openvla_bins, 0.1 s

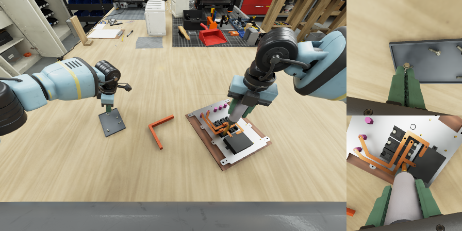R 220 -12 442, 0 61 79, 93 29 -23, 36. L -322 -32 645, -33 64 69, 23 77 -60, 3. Base. Head 0 52. Camera 527, 0 -61 -79

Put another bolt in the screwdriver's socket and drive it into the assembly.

128 128 129 128 128 128 45 129 125 124 128 128 128 0 128 128 128 128 128
